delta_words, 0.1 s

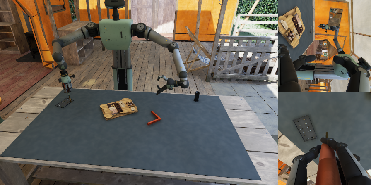R -643 798 1363, -4 100 -4, 81 1 -58, 27, tips 0 -16 144, 23 -1 147, 0 29 146, -23 1 146. L 151 717 1352, -99 0 10, 0 -100 0, 43, tips 0 31 129, 23 -100 131, 0 -30 130, -23 -102 129. Base. Camera 987, 0 52 86, 100 0 0

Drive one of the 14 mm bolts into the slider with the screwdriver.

R right 1 up 1 close 15t500523488i500498499m500466487r500496498 L right 1 tipaway 0 open 1t500501500i500497497m500500500r500500500 B500550499
